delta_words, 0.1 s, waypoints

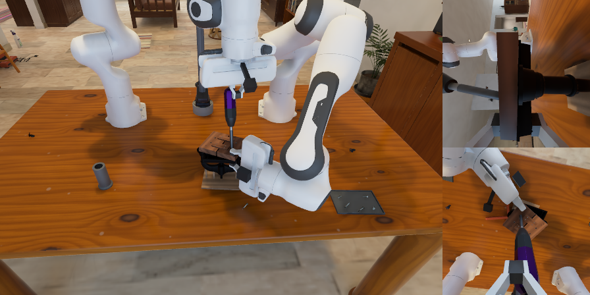R 48 335 650, 1 100 -1, -97 1 -25, 0. L 45 530 602, -81 1 59, 0 100 -3, 33. Camera 669, 1 63 78, 100 -1 0

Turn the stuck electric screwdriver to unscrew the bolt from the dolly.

R left 12 down 4 away 3 tipaway 1 L right 4 down 7 near 3 tipaway 1 ccw 1 close 31
